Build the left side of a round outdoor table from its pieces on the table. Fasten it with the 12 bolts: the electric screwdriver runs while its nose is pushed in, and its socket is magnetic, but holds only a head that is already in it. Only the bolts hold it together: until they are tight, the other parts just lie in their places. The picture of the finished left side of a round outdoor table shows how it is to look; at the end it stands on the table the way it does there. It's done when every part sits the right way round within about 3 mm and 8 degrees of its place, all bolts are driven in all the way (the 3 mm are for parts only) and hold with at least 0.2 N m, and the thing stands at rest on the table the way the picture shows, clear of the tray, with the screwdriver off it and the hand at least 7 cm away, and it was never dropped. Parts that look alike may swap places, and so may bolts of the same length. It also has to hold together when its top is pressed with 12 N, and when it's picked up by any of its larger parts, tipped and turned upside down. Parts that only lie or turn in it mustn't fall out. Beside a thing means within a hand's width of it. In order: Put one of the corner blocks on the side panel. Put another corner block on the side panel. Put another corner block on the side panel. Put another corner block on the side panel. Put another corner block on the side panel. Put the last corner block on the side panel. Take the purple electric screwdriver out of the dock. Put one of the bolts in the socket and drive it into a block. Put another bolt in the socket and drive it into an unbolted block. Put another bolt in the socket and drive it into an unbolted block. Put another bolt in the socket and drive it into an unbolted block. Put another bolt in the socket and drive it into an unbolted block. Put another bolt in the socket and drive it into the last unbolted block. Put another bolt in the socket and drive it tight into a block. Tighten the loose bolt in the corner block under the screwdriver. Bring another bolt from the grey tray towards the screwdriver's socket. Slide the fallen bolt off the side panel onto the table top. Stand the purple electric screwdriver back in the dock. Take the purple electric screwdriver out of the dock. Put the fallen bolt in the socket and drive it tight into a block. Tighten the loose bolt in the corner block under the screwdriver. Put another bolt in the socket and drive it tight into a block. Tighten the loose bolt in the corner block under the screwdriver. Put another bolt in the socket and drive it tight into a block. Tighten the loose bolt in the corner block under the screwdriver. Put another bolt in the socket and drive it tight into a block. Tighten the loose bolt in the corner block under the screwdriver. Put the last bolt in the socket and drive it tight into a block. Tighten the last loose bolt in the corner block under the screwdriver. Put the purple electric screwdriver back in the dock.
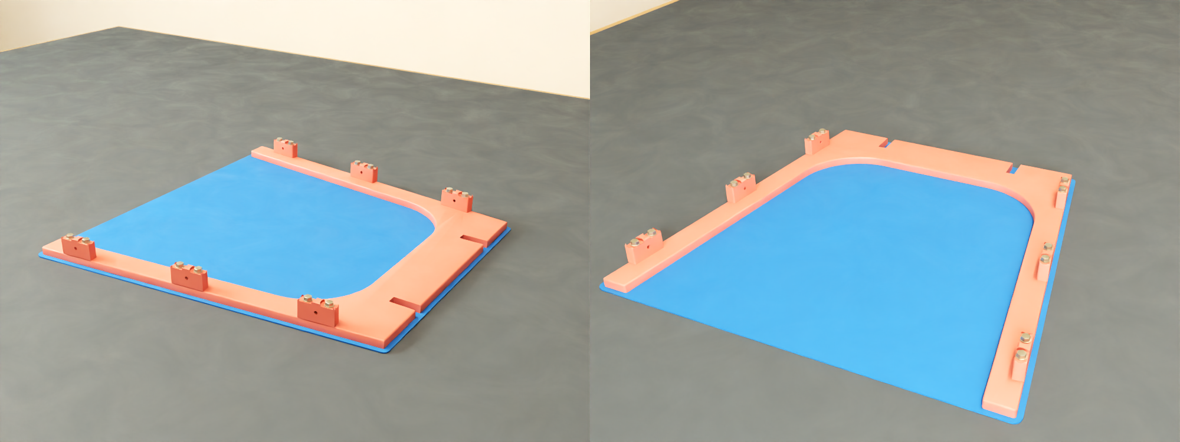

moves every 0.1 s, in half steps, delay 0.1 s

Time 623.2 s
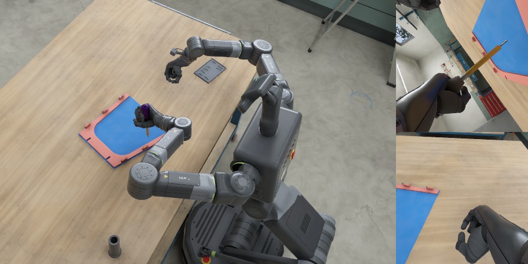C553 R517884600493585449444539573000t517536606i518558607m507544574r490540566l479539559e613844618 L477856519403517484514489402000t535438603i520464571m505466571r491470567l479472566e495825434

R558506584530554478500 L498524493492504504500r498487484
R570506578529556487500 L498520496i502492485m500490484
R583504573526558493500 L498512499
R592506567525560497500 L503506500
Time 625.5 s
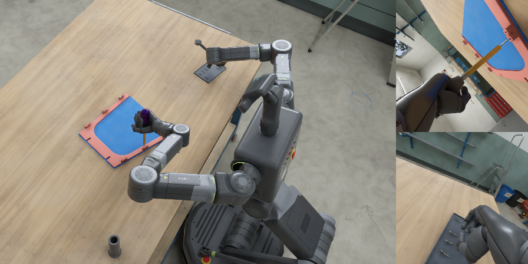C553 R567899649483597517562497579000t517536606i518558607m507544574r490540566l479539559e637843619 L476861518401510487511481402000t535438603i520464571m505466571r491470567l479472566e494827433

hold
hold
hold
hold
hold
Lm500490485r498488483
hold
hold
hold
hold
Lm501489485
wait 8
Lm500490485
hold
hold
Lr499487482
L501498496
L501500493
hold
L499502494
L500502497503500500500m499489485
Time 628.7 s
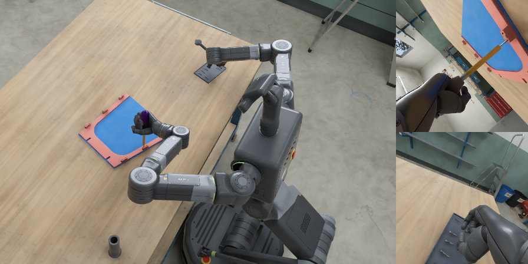C553 R567899649483597517562497579000t517536606i518558607m507544574r490540566l479539559e637843619 L475863518401510487511482402000t535438603i520464571m505466571r491470567l479472566e494829433

L500504497
L501504496
L501502496m500490485r499487483
L503502497
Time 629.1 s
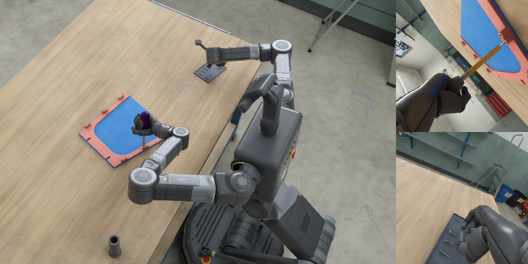C553 R567899649483597517562497579000t517536606i518558607m507544574r490540566l479539559e637843619 L475864517401510487511482402000t535438603i520464571m505466571r491470567l479472566e494830433

L501502498
L501504498
L501504498
L503504497m501489485
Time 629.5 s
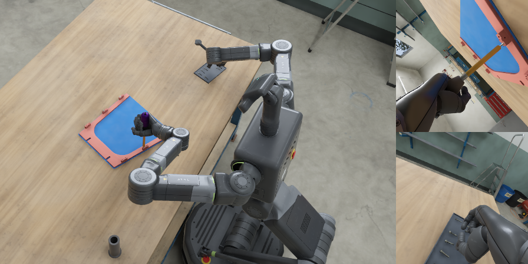C553 R567899649483597517562497579000t517536606i518558607m507544574r490540566l479539559e637843619 L475866517401510487511482402000t535438603i520464571m505466571r491470567l479472566e494830433

L501502496i501492486
L501502496
L500502497
hold
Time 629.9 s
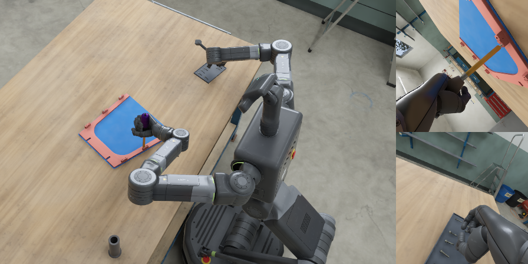C553 R567899649483597517562497579000t517536606i518558607m507544574r490540566l479539559e637843619 L476866517401510487511482402000t535438603i520464571m506466571r491470567l479472566e494831433

L501502498
L501496498
hold
Lm500490485r498487483
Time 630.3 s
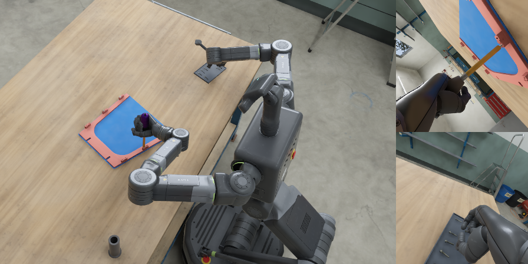C553 R567899649483597517562497579000t517536606i518558607m507544574r490540566l479539559e637843619 L475867517401510487511482402000t535438603i520464571m506466571r491470567l479472566e494831433

hold
hold
hold
hold
L500498497
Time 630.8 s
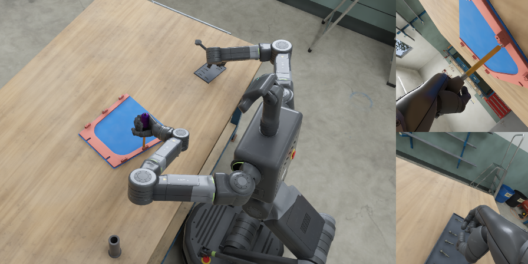C553 R567899649483597517562497579000t517536606i518558607m507544574r490540566l479539559e637843619 L476866517401510487511482402000t535438603i520464571m506466571r491470567l479472566e494831433

L501502496500500500500m499490485
L501506496499500502500
L501508496
L498510496499500502500
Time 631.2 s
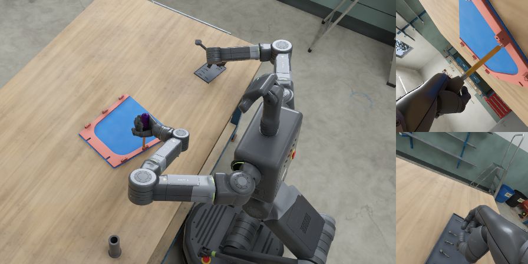C553 R567899649483597517562497579000t517536606i518558607m507544574r490540566l479539559e637842619 L476867517401509487511482402000t535438603i520464571m505466571r491470567l479472566e494832433

hold
L497508495
Lm500489485
hold
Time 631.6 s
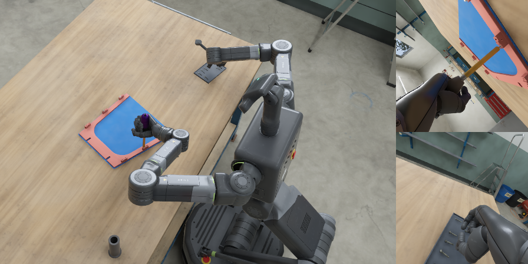C553 R567899649483597517562497579000t517536606i518558607m507544574r490540566l479539559e637843619 L475867517401510488511483402000t535438603i519464571m505466571r491470567l479472566e494832433

hold
L499504494m501489485
Lr499487483
L502504494i502492485
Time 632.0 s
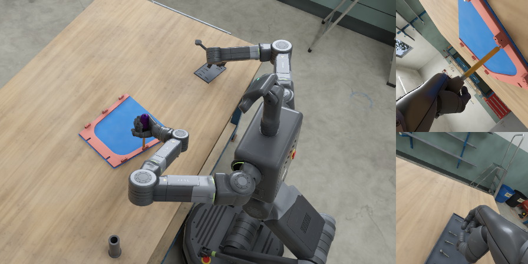C553 R567899649483597517562497579000t517536606i518558607m507544574r490540566l479539559e636843619 L475868517401510487511483402000t535438603i519464571m505466571r491470567l479472566e494832433

hold
hold
L503506497
L501506498
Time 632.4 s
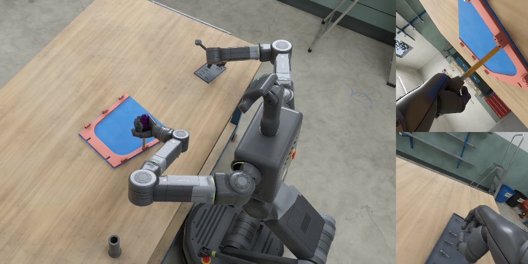C553 R567899649483597517562497579000t517536606i518558607m507544574r490540566l479539559e637843619 L476868517401510487511483402000t535438603i520464571m506466571r491470567l479472566e494832433

L501506498l499490482
hold
hold
L500504497
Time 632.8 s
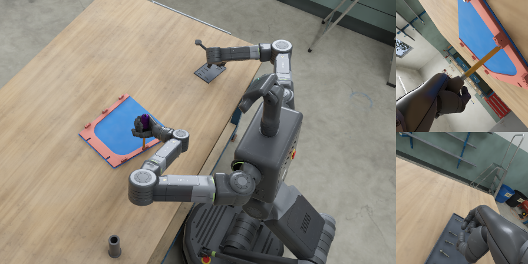C553 R567899649483597517562497579000t517536606i518558607m507544574r490540566l479539559e637843619 L476868517401510487511483402000t535438603i520464571m506466571r491470567l479472566e494832433

hold
L498504496
hold
hold
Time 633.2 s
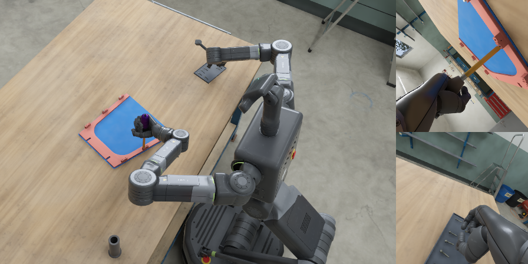C553 R567899649483597517562497579000t517536606i518558607m507544574r490540566l479539559e637843619 L475868517401510487511482402000t535438603i520465571m506466571r491470567l479472566e494832433

hold
Lm500489485
L501504496
Ll499489482
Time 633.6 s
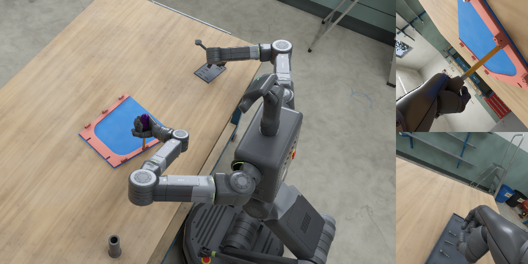C553 R567899649483597517562497579000t517536606i518558607m507544574r490540566l479539559e637843619 L475868517401510487511482402000t535438603i520465571m506466571r491470567l479472566e494832433

hold
hold
hold
hold
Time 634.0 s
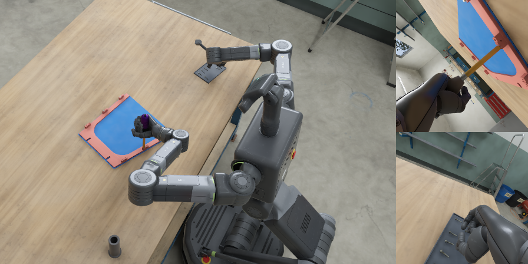C553 R567899649483597517562497579000t517536606i518558607m507544574r490540566l479539559e637843619 L475868517401510487511482402000t535438603i520464571m506466571r491470567l479472566e494832433

Li501492486
hold
hold
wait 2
Lm499489485
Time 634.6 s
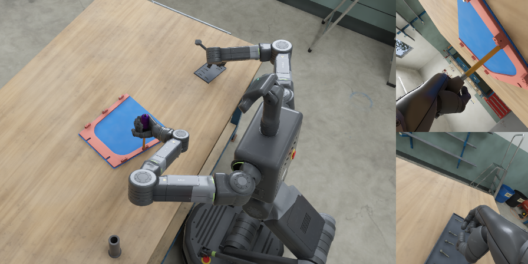C553 R567899649483597517562497579000t517536606i518558607m507544574r490540566l479539559e637843619 L476868517401510487511482402000t535438603i520464571m506466571r491470567l479472566e494832433

hold
Ll500489482
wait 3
Lm500489485
hold
Ll499489482
Li501492485m501489485
L499502494499498502500
L499500494499496502500
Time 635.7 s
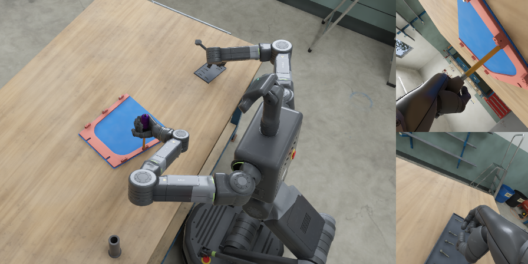C553 R567899649483597517562497579000t517536606i518558607m507544574r490540566l479539559e637843619 L476868517401510487511483402000t535438603i520464571m505466571r491470567l479472566e494832433

L502498494499494502500
L501496496498494499500
L501494496
L501490498
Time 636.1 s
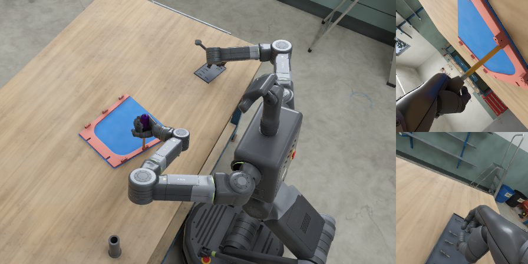C553 R567899649483597517562497579000t517536606i518558607m507544574r490540566l479539559e637843619 L475868517402511484514482403000t535438603i520464571m506466571r491470567l479472566e494833434

L501486498
L501486498
L503490497
hold
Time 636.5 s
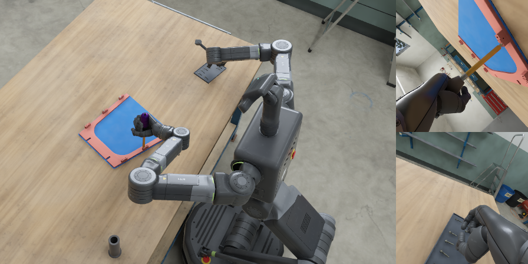C553 R567899649483597517562497579000t517536606i518558607m507544574r490540566l479539559e637842619 L476866517402510483515482403000t535438603i520464571m506466571r491470567l479472566e494832434

L500494497
Lm500489485
hold
Li502492485
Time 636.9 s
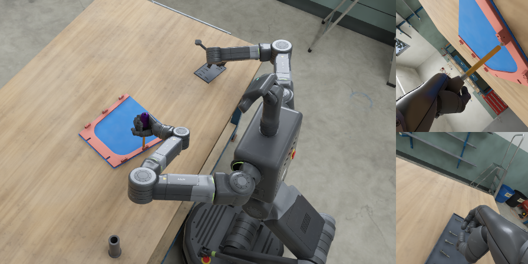C553 R567899649483597517562497579000t517536606i518558607m507544574r490540566l479539559e637843619 L475866517402510484514482403000t535438603i520464571m506466571r491470567l479472566e494832434

hold
hold
Lm499489485
Ll498490482
hold
hold
hold
Ll499489482
hold
Lm500489485
Ll499489482
hold
Li501492485
hold
hold
hold
hold
hold
Lm501489485
hold
hold
hold
hold
hold
hold
Lm500489485
Lr498487483
hold
hold
Ll500489482
Lm499489485
hold
hold
Ll499489482
hold
hold
hold
Lm500489485
hold
hold
hold
Lm501489485
Lr499487483
Ll499489483
Li501492486
hold
hold
hold
hold
hold
Lm500490485
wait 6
Lm499489485
hold
Ll498490483
hold
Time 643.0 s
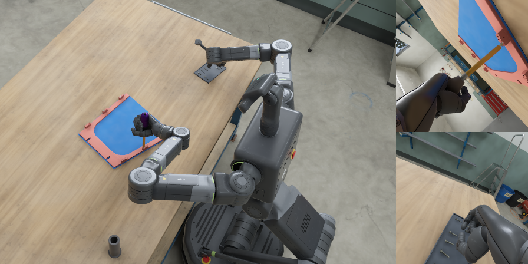C553 R567899649483597517562497579000t517536606i518558607m507544574r490540566l479539559e637843619 L475866517402510484514482403000t535438603i520464571m505466571r491470567l479472566e494832434

hold
hold
Li502492485l499489483
Lm500490485
hold
Ll499489482
hold
hold
Lm501489485
hold
hold
hold
hold
hold
Lr498487484
Lm500489485
Li501492485
hold
hold
Lm499490485
hold
Ll500489482
Lr499487483
hold
hold
hold
Lm500490485l499489482
hold
hold
hold
hold
Lm501489485
Ll499490482
hold
hold
hold
hold
hold
hold
Lm500490485
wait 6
Lm499489485
hold
hold
hold
hold
hold
Ll499489482
Lm500489485
hold
hold
hold
Li501492486
hold
Lm501490485
hold
hold
hold
Lr498488482
hold
hold
hold
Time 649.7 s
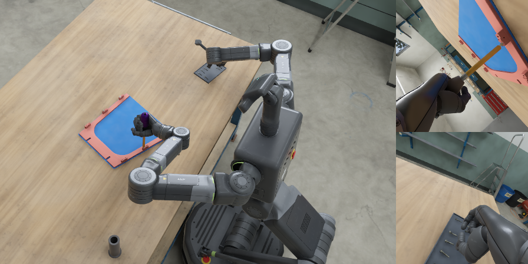C553 R567899649483597517562497579000t517536606i518558607m507544574r490540566l479539559e637843619 L475866517402510484514482403000t535438603i520464571m506466571r491470567l479472566e494832434

Lm500489485
Ll500489482
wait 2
R498498499
R496504502 Lr499487483
R492512504500498500500
R492518504 Ll499489482
R493518505
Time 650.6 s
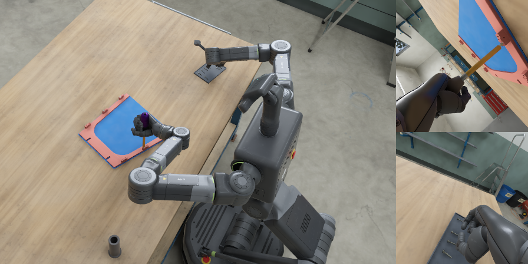C553 R565901650483597516561497579000t517536606i518558607m507544574r490540566l479539559e636843619 L475866517402510484514482403000t535438603i520464571m506466571r491470567l479471566e494832434

R496512505
R497506500 Lm499489485
R498500499
R498500499 Li502492485
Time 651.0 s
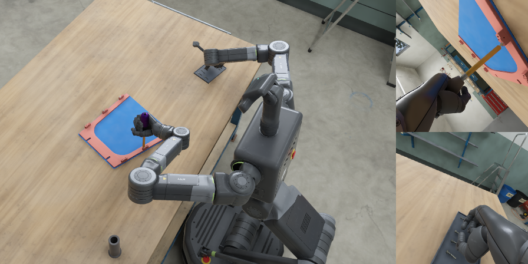C553 R564904650483597516561498579000t517536606i518558607m507544574r490540566l479539559e634844619 L475866517402510484514482403000t535438603i520464571m505466571r491470567l479472566e494832434

R498504499 Ll499490482
R498508499
R500510497
R500508497
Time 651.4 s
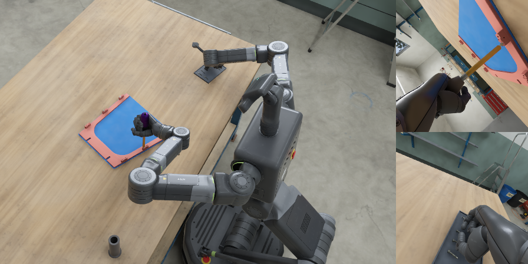C553 R564905651483597516561497579000t517536606i518558607m507544574r490540566l479539559e634845619 L475866517402510484514482403000t535438603i520464571m505466571r491470567l479472566e494832434

R503508497 Lm500489485
R503508497
R501510498
R501510498t500499501
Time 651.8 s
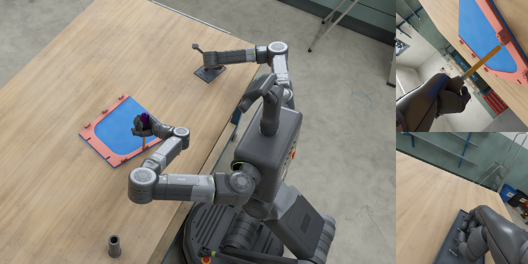C553 R564907651482597517561497579000t517537605i518558607m507544574r490540566l479539559e633846619 L475866517402510484514482403000t535438603i520464571m505466571r491470567l479472566e494832434

R501512498
R500512500 Lm501489485
Rt500501500i500497499m500500499r500500499l500500499
Rt500504499i501494498m500500497r500500497l500500498
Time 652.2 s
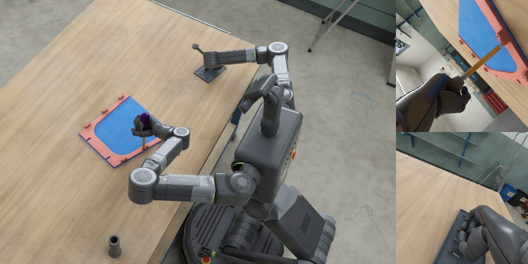C553 R564908651482597517561498579000t518538604i518558607m507544574r490540566l479539559e633846619 L476866516402510484514482403000t535438603i520464571m505466571r491470567l479472566e494832434

Rt501508496i502490495l501500497
Rt501510496i502489494m500500497r500500497
Rt501506498i501493497m500500497r500500497l501501497 Li501492485
Rt501508497i501491495m500500497 Ll499489482
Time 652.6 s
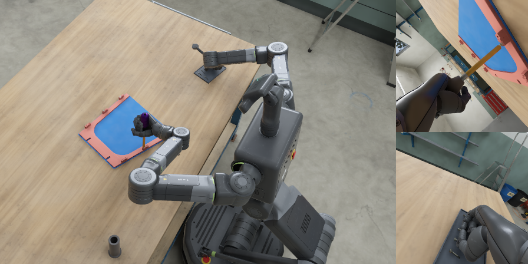C553 R564908651482597516561498579000t518541603i520554606m507544571r490540563l479539557e633846619 L475866516402510484514482403000t535438603i520464571m506466571r491470567l479472566e494832434

Rt502513493i502487491m500500497r500500497l500500498 Lm500489485
Rt502512493i503487492m500500497r500500497l500500498
Rt502510495i502489494m500500497l500500498
Rt502507497i502491496m500500497r499501498
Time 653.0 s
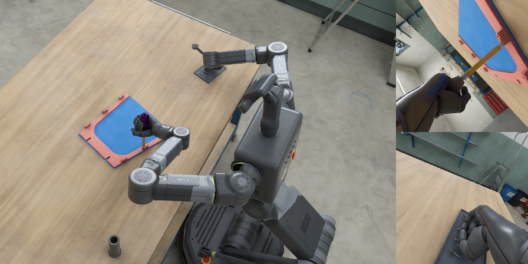C553 R564908651482597517561498579000t518542603i519554606m507544567r491540559l479539554e633846619 L475866516402510484514482403000t535438603i520464571m506466571r491470567l479472566e494832434

Rt501504499i501494498m500500499l500501499
Rt500501500i499497499m500500501r499501500l500501501 Lm499489485
Rt500502500m500500503r500501502
Rr500500502l500500502
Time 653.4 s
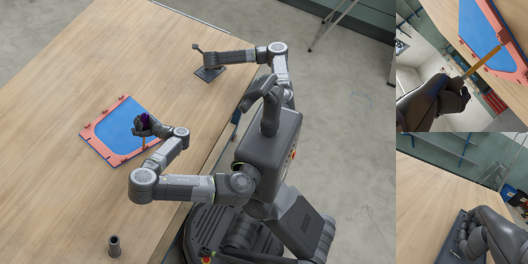C553 R564908651482597517561498579000t518541604i519554606m507544565r490541558l479541553e633846619 L475866516402510484514482403000t535438603i520464571m505466571r491470567l479472566e494832434

Rt501501501i500499500m500500503r500500502l500499502
Rr500500502l500499502
Rm499500502r500500502
hold
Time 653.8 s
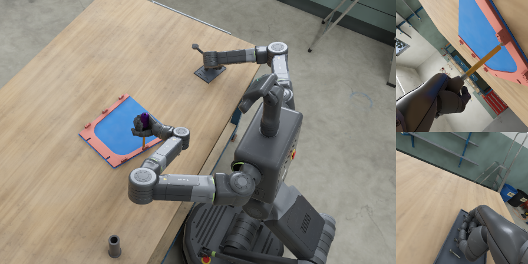C553 R564908651482597517561498579000t518541604i519554606m507544569r490541561l478540555e633846619 L475866516402510484514482403000t535438603i520464571m505466571r491470567l479472566e494832434

Rm500500501
Rm500500501l501500501 Lm500489485
R503508497i500499500
R503500497i500499500m499500500l500500499
R503496497t500499500i500501500m500500499l499500499
Rt500498500i500502500
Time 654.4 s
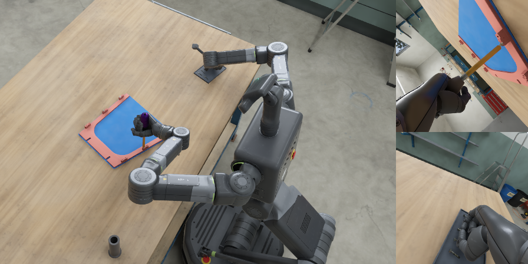C553 R564908651482597516561498579000t518541604i519555607m506544570r490541562l479540556e633846619 L475866517402510484514482403000t535438603i520464571m505466571r491470567l479472566e494832434

Rt500497500i500503500
Ri500502500 Lm501489485
hold
Li501492486
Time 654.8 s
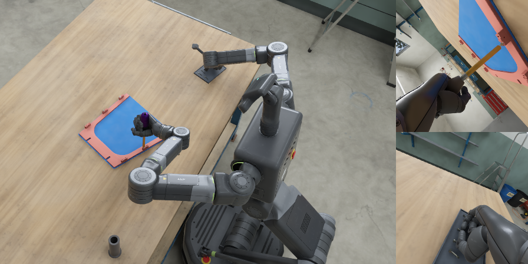C553 R564908651483597516561498579000t518539604i519557607m506544569r490541562l478540556e633846619 L475866517402510484515482403000t535438603i520464571m506466571r491470567l479472566e494832434

Rt499498500i499501500
hold
Ri500501500
Rt500498500
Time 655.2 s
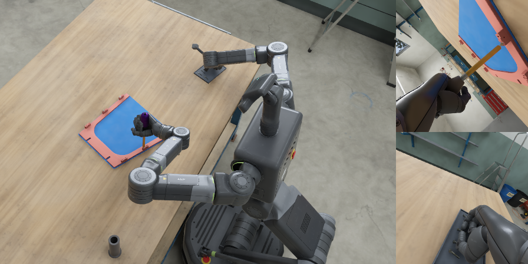C553 R564908651483597516561498579000t518537604i519558607m506544569r490541562l478540556e633846619 L475866517402510484514482403000t535438603i520464571m506466571r491470567l479472566e494831434

hold
Rt500499500 Lm500489485
hold
Lr498487484
